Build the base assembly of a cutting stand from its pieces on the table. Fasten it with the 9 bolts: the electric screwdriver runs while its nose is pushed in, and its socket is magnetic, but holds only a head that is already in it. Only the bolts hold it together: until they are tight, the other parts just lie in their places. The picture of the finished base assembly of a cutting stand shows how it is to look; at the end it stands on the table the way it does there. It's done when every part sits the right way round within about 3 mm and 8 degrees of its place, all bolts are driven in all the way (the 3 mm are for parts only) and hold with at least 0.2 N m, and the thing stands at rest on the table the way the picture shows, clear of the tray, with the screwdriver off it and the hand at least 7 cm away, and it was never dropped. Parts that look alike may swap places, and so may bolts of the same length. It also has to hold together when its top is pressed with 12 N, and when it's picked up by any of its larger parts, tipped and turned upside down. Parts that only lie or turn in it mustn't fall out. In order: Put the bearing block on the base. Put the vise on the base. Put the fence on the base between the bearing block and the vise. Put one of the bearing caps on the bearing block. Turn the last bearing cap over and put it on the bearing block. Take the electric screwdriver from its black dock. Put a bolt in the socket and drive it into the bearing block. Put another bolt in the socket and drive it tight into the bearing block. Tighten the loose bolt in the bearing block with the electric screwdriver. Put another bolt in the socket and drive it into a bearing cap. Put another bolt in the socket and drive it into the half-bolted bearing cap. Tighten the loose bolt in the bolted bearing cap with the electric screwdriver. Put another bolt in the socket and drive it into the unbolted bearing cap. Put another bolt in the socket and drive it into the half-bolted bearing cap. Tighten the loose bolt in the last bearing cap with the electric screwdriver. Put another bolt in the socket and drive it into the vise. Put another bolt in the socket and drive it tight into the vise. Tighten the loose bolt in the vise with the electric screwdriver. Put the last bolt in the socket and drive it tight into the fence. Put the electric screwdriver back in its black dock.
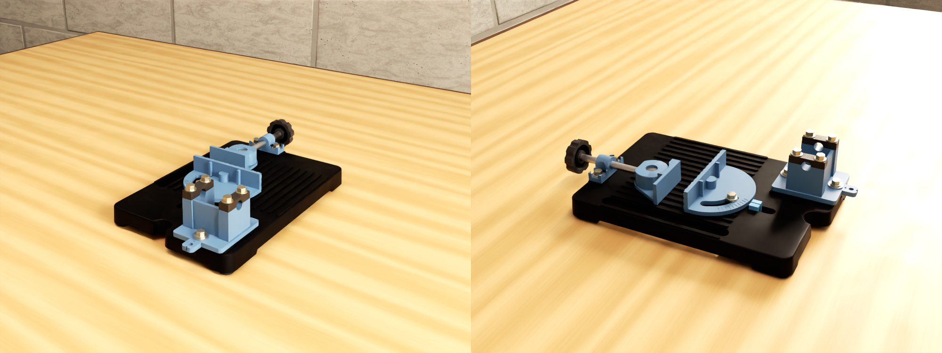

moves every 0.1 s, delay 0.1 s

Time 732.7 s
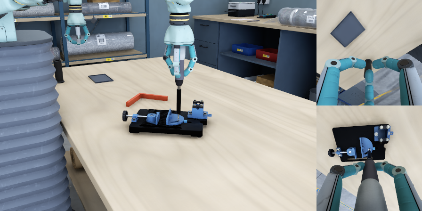C521 R521564490501600502573501432020t500481646i515511646m485507645e485488429 L408564630499600500530500405017t500516633i515491633m486492633e338513638

Rt501524487
Rt501524487
Rt501524487
Rt501524487
Rt501524487
Rt501524487
Rt501524487
Rt501524487
Rt501524487
Rt501524487
Rt501524487
Rt501524487
R500499499t501524487
R500500499t501524487
R499501499t501524487
R499501499t501524487
R498501499t501524487
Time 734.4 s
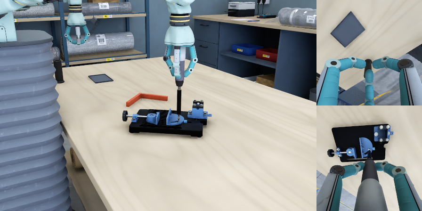C521 R521565490501600502573501432020t500481646i515511646m485507645e485488430 L408564630499600500530500405017t500516633i515491633m486492633e338513638

R499501499t501524487
Rt501524487i470478474
R499500499t501524487
Rt501524487
Rt501524487i470478475
Rt501524487
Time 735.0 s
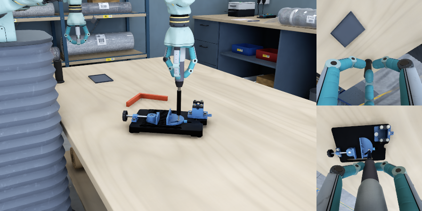C521 R521566490501600502573500432020t500481646i515511645m485507645e485488430 L407564630499600500530500405017t500516633i515491633m486492633e338513638

R499500499t501524487
Rt501524487
Rt501524487m526487483
Rt501524487
Rt501524487
Rt501524487
Rt501524487
Rt501524487
Rt501524487
Rt501524487
Rt501524487
R499499499t501524487
R499498499t501524487
Rt501524487
Rt501524487
Rt501524487
R499499499t501524487
R499500499t501524487
Rt501524487
R499501499t501524487
Rt501524487
Rt501524487
Rt501524487
